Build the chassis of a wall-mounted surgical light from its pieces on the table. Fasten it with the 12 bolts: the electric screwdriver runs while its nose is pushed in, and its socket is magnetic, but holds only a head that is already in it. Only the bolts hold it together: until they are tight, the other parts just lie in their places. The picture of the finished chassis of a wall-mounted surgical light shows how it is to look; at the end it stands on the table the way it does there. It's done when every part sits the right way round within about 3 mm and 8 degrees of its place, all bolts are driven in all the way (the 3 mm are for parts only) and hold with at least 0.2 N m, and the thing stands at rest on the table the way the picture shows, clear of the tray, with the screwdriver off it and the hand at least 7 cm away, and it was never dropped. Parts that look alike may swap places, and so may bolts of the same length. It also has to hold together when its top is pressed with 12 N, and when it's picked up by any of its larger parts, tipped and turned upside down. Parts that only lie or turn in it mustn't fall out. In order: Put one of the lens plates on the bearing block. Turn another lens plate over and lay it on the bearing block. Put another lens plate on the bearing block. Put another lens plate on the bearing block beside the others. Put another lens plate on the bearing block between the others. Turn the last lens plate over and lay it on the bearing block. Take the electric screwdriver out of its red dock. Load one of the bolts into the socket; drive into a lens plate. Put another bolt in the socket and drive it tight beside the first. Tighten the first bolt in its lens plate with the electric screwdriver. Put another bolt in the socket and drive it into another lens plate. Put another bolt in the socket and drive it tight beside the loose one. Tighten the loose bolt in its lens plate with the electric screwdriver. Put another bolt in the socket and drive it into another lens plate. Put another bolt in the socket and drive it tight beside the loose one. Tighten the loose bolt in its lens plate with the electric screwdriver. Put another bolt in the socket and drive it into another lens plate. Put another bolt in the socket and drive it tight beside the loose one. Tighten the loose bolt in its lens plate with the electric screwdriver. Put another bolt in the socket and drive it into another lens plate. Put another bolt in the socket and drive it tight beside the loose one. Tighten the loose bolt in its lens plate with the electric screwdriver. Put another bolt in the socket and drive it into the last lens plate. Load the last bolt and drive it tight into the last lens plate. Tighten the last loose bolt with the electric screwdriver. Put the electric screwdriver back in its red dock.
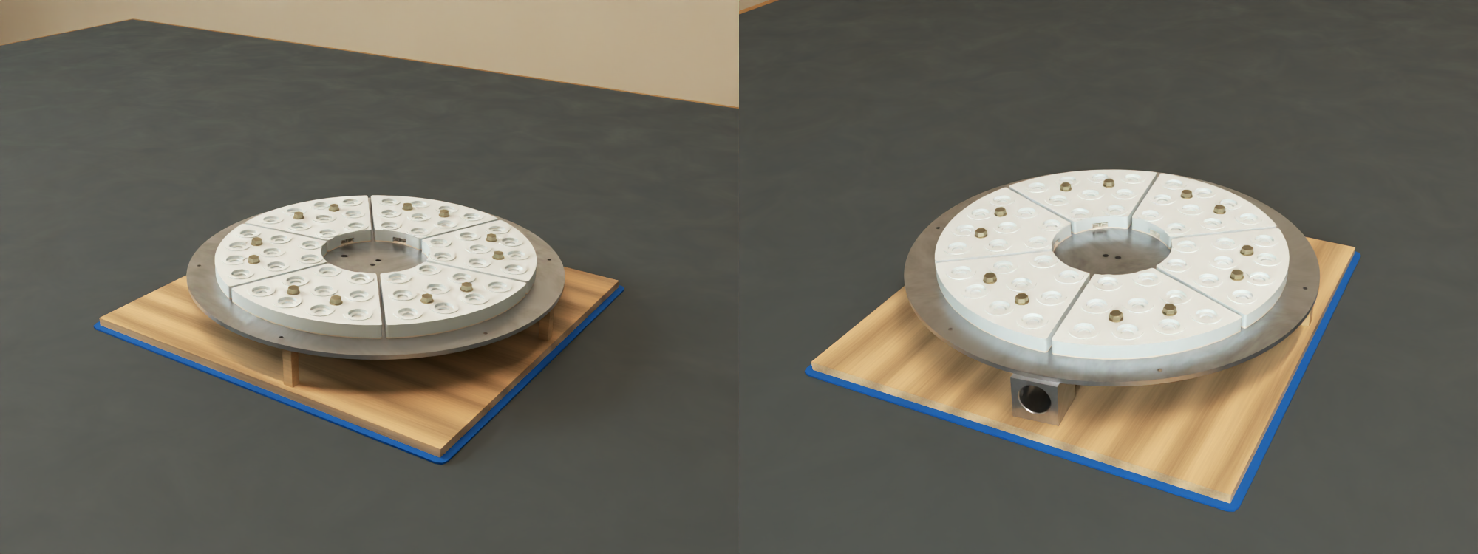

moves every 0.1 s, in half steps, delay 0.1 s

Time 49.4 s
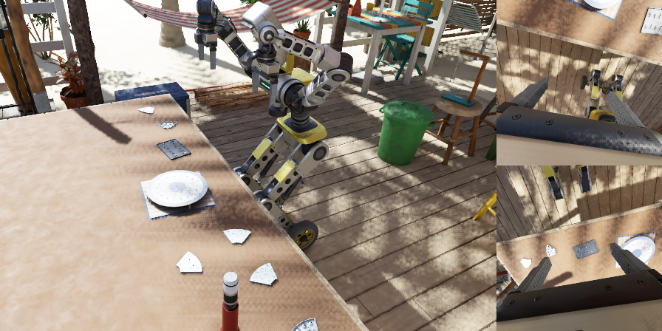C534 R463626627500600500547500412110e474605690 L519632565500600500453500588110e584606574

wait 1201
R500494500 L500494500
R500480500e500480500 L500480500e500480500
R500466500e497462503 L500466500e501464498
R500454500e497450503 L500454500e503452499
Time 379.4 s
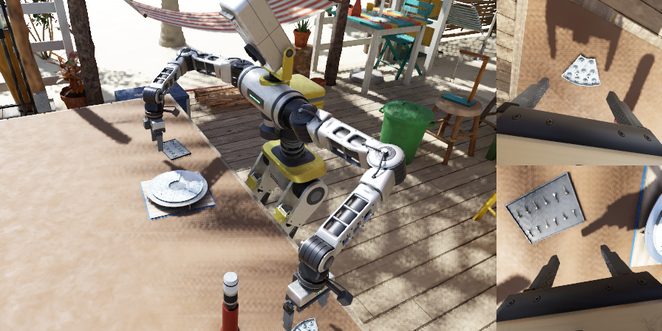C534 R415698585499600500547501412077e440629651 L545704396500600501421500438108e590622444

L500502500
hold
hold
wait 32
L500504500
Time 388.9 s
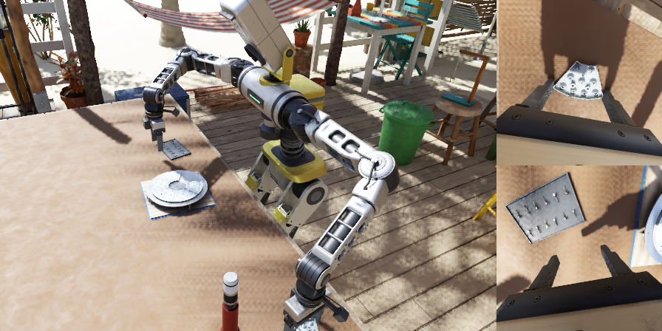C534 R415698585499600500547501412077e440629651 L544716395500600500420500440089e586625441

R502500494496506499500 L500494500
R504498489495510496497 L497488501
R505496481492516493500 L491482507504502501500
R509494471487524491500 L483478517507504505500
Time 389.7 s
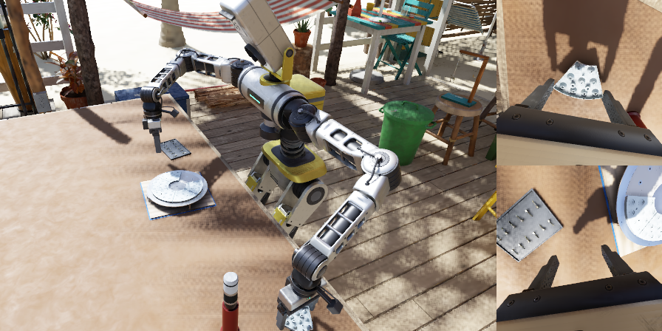C534 R418696574510598483516481403079e439631650 L537708402494599511416501445089e587624442

R519486445480546473500 L434470571529518520500
R517486444481544471500 L428472575531520520500
R517486444480544469500 L426474576532520523500
R516486446483544468500 L425474578530520527500
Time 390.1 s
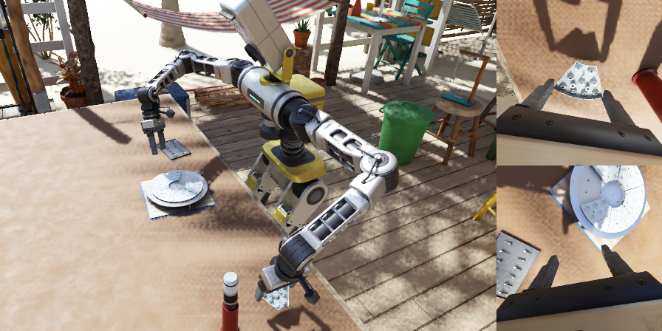C534 R422693562520591463476468408079e438633648 L522701417483593533409498458089e584626441

R516486446484542464500 L425472578530518529500
R516484446485538462500e494506489 L425470578530516529500
R516484446485536460500 L427470579528516528500
R516484448486536458500 L427470577527516530500
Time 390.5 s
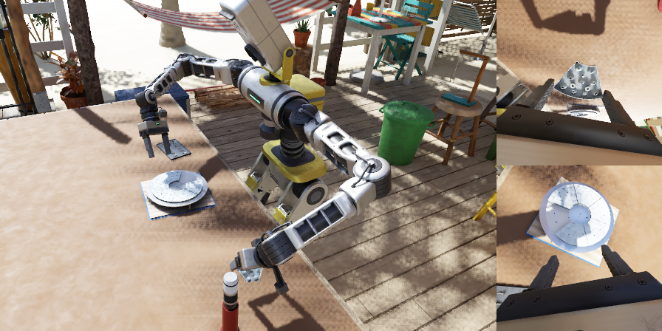C534 R426690550530578445441470425079e437635646 L505695435470577556406487469089e579628438

R516482448489534457500 L428468575527514530500
R515482450489532455500 L429468573526514532500
R518482449490530453500 L428468575526512533500
R516482448491528451500 L428466575528510534500
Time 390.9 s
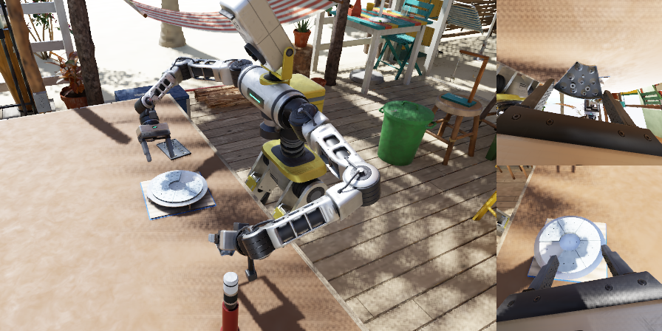C534 R429686539537561430417489446079e435639642 L489688452462556573408470475089e572633436

R516482448491526451500 L429466573526510533500e457524490
R515484450492524450500e493524478 L428468571526508533500
R517482451492520448500 L428464571525506535500
R517482451492518448500 L432466570524504533500
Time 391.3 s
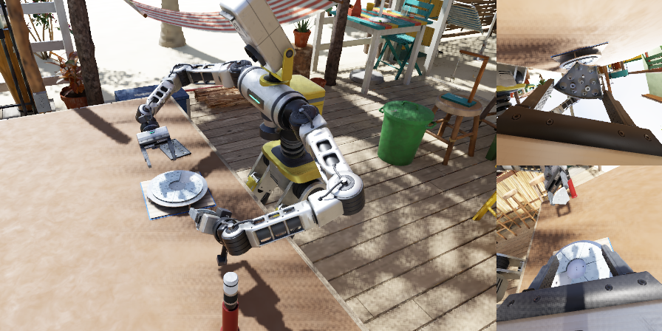C534 R433682527543541420410521463079e434644637 L473680468457530585416452474089e562639435

R514482452493516446500 L430468570521504529500
R512480451493512446500 L431470568518502526500
R513482449494510448500 L438474562514500520500
R516482448495508453500 L447478555509500514500
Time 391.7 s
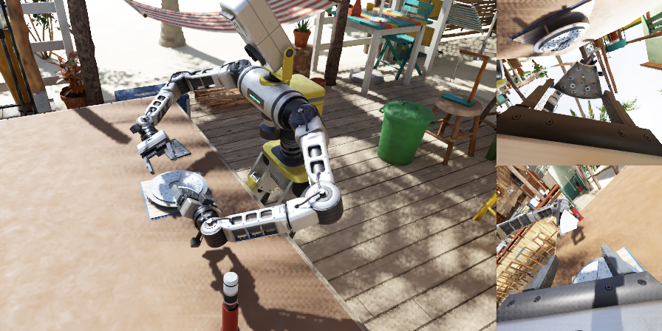C534 R436678516546518413422555470079e433652630 L458674483455507589427439468089e550648436

R515482450496506460500 L457480544506500511500
R514486454497504469500 L466486532504500506500
R511488459498502478500 L477492521
R509490467499500487500 L486494514
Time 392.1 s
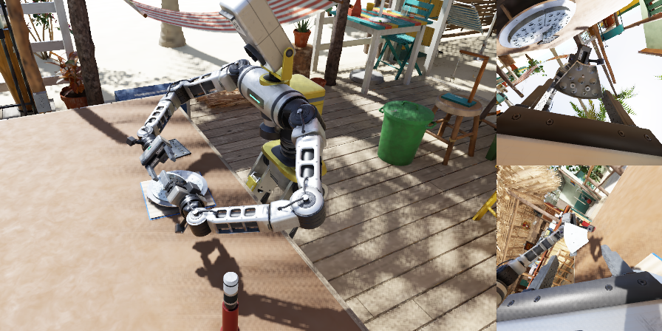C534 R439674505546503411439574471079e434658621 L449670492455500589432436465089e543652437

R507494477498500493500
R506496485
R503500493 L500500500
hold
